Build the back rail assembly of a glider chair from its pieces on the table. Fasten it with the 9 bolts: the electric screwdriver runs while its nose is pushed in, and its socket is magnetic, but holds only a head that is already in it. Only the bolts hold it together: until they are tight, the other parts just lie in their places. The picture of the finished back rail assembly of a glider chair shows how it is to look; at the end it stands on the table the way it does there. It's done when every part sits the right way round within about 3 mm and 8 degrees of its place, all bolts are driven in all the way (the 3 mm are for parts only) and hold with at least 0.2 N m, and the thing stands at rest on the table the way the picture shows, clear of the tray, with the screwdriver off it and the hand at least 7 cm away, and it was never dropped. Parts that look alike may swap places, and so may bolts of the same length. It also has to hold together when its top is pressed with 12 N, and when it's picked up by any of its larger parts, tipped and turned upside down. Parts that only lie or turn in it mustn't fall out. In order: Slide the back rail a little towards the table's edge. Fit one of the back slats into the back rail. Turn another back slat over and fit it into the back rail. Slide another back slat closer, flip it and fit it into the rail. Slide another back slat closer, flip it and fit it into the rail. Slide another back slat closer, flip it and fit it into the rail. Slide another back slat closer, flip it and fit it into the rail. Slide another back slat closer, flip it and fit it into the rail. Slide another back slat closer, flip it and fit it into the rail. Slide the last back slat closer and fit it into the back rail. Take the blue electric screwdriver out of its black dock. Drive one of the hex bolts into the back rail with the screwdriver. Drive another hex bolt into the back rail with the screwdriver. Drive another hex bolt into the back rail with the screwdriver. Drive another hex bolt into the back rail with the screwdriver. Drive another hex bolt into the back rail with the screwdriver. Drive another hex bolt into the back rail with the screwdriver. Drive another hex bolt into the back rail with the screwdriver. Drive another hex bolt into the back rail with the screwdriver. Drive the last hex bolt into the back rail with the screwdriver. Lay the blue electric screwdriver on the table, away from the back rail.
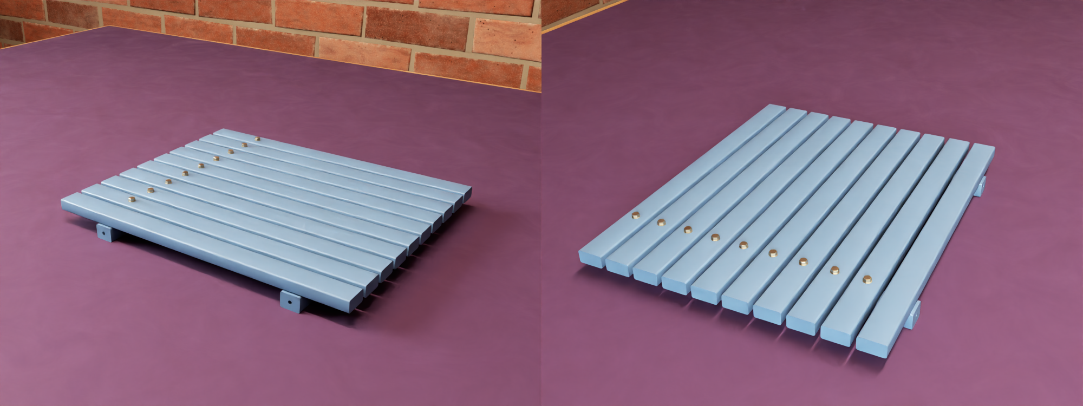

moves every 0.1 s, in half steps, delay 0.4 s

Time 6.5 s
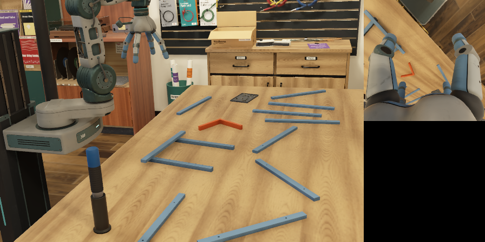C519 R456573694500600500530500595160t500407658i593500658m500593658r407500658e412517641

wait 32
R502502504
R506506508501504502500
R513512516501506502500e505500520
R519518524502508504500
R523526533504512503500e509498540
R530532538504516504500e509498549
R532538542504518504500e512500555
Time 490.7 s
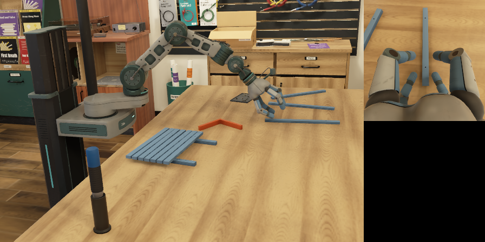C519 R594641702564575483431546444063t500459658i541500658m500541658r459500658e490555719

R498514501t500505498i494500498m500493498r506500498
R494510502t500507498i490500497m500489497r510500497
R492510500t500508497i487500496m500487496r513500496
R492510500t500504499i493500498m500494498r506500498
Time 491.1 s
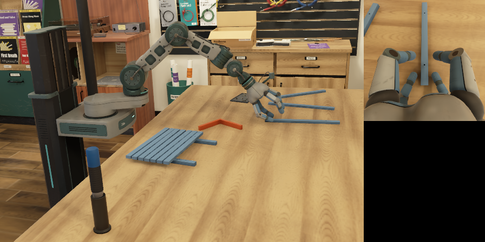C519 R593645701564575483431546444063t500459658i541500658m500541658r459500658e491557719

R494508502t500505499i493500498m500493498r507500498
R496506501t500504500i495500499m500495499r505500499
R498504501i495500499m500495499r505500499
Rt500503500i495500500m500495500r504500500
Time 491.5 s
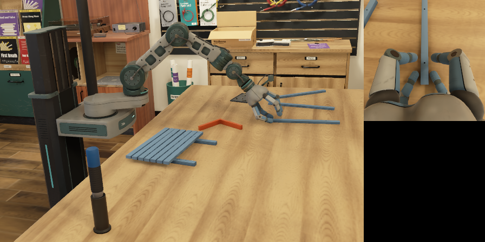C519 R592647702564575483431546444047t500466656i533500655m500532655r468500655e491557719

Rt500503499i496500499m500495499r505500499
Rt500503499i497500500m500495499
R500502500t500503500i498500500r505500499
Rr505500499
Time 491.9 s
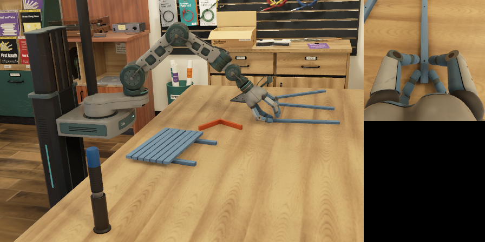C519 R591649702564575483431547444036t500471655i526500654m500526654r474500654e491557719

Rt500501500i499500500
hold
R496502501t500506497i490500495m500486494r514500494
R491502505502502499500t500514493i479500488m500474486r526500486
R482502510t500515492i477500486m500471483r529500483
R477500513500504500500i484500490
R472502517t500504498i493500496
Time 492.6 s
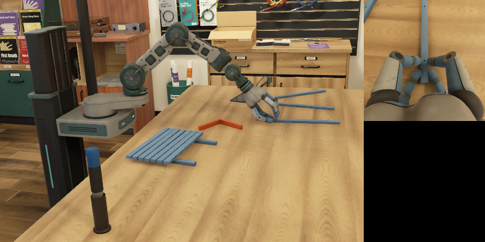C519 R591649702564575483431546444030t500476654i521500653m500525655r475500655e491557719

R469502520501506502500i495500497
R461502523501506502500
R455502529499508503500i495500497
R448502533499508503500
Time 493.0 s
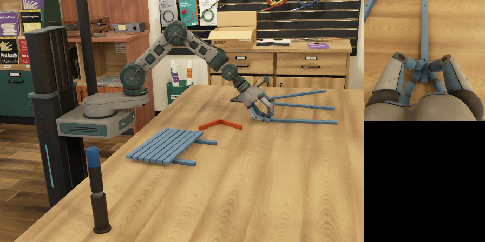C519 R587649704564574482431547446017t500487649i504500645m500523654r477500654e489555721

R439502538501510502500
R433502540501510502500
R431502540501510502500t500508497i491500495m500469482r531500482
R435502539501510504500
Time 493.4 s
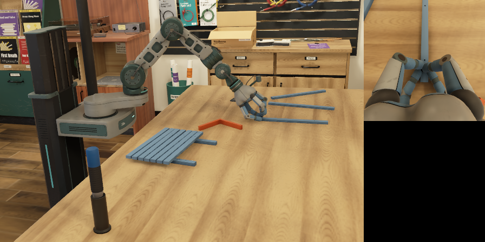C519 R579649709563575479428547449017t500487649i505500645m500523654r477500654e485552726

R442502535501510504500t500508497i491500495m500469482
R447506531501510504500t500509496i490500494m500470482r530500482
R454508527499508504500
R461508523499506504500
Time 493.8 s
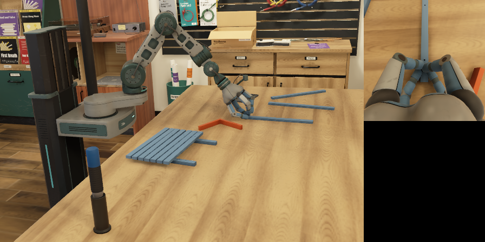C519 R565649717561575476424547454016t500487649i504500645m500522654r478500654e478547733

R468508518
R474508517501502504500t500508495i491500494
R479510513501502504500i492500494m500471482r529500482
R485510511501502502500i492500495r528500483
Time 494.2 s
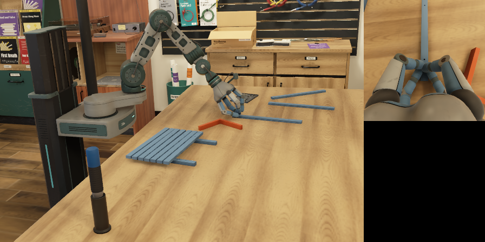C519 R555648722559576472421546459014t500488651i504500646m500521654r479500655e472544740

R488510510t500507496m500472483
R490506507t500505497i495500497m500475485r525500485
R494502506501500504500t500497502i506500504m500487494r513500494
R499498503t500483505i524500509m500506501r494500501
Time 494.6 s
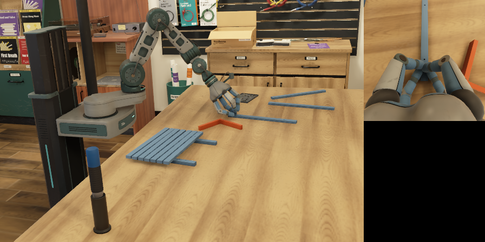C519 R552648724558576471420546461014t500488651i504500646m500521654r480500655e470543742

R503496501t500480506i529500510m500513503r487500503
R506492498t500480505i528500508m500518503r481500503
R506488498t500488502m500519503r481500503
R505480496t500493501i510500501m500512501r490500501
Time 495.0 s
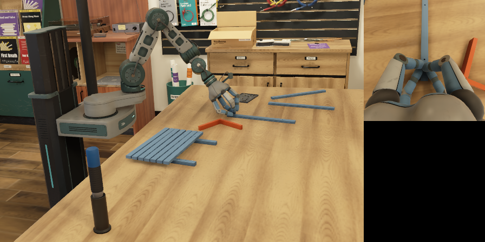C519 R550648725558576470420546461016t500485652i506500648m500521655r479500655e469542743

R504474499m500504500r497500500
R502470499m500499500
R502470499498498501500i501500500
R502472499495492506500r501500500
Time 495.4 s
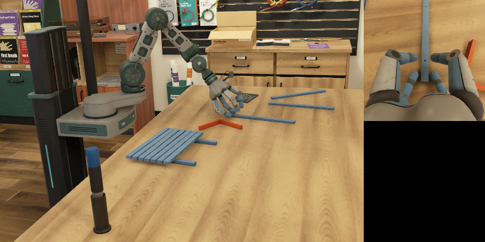C519 R551646725557577471420545461055t500464657i535500657m500538658r462500658e468542743

R506472498489482512500
R507480496483470518500
R509490495478460524500
R510498493475454527500
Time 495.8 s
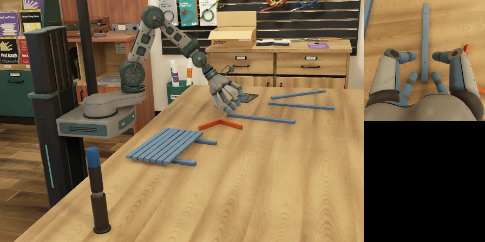C519 R552640725557577471420544460058t500462658i539500657m500539658r461500658e464540742

R512502492474448529500
R513502494475444529500
R513500494475444529500
R510500493477444528500
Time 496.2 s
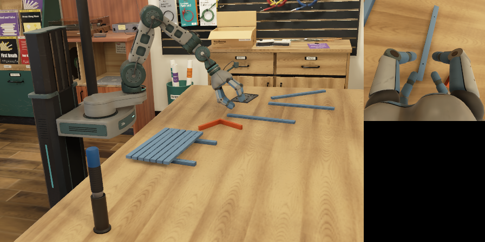C519 R553636724552581473427526437058t500462658i539500657m500539658r461500658e463539739

R511502495479442527500
R512502492479440527500
R513502494481440527500
R513500494483438526500
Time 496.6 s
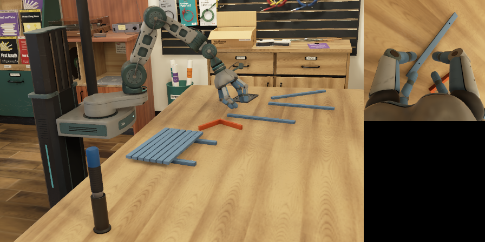C519 R555637723544587477456499410058t500462658i539500657m500539658r461500658e467540735

R512500492484438524500
R513500494486438523500
R513500494488438523500
R512502492488436523500
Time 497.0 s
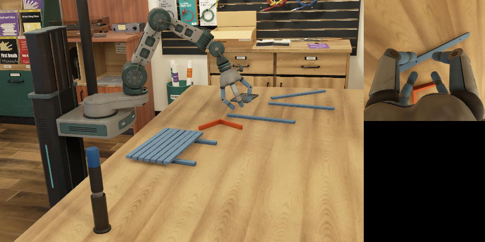C519 R558637722536592481500480402058t500462658i539500657m500539658r461500658e472542731

R512502492490436522500
R513502494492436521500
R513500494493436519500
R513500494495436518500
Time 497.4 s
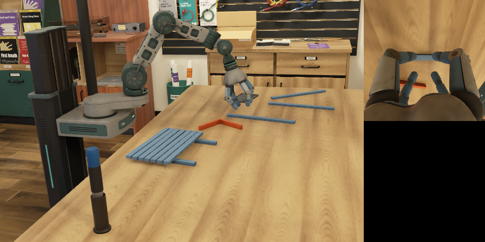C519 R560637720527595487547475415058t500462658i539500657m500539658r461500658e477544727

R513502494497434518500
R512502492499434517500
R513502494499436517500
R511502495500440515500
